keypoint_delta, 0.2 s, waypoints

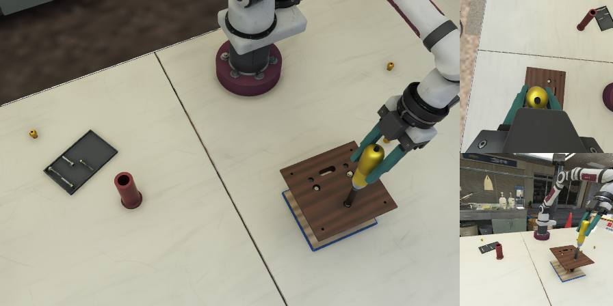R 232 734 389, -34 93 -16, -43 0 90, 35. Camera 1005, 0 87 49, 100 0 0

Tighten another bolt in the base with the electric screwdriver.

R500503500485501531514501469
